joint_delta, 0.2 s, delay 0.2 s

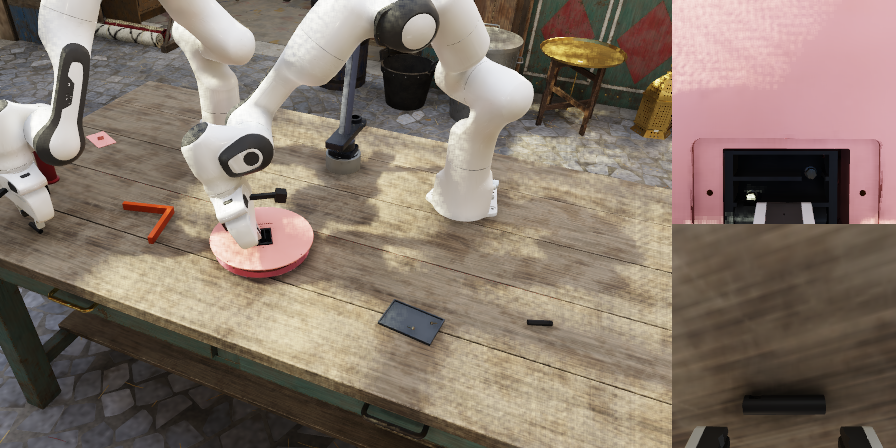R joints -12 33 -7 121 8 27 -8, 597 -555 799, -1 0 -100, -29 -96 0, 57. L joints 33 38 15 108 -15 58 1, 438 -34 807, -21 32 -93, 83 55 0, 0. Camera 1332 540 1603, -74 -31 -59, -40 92 2

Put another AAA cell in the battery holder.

R497525502476500522500500 L500502499501499498501500
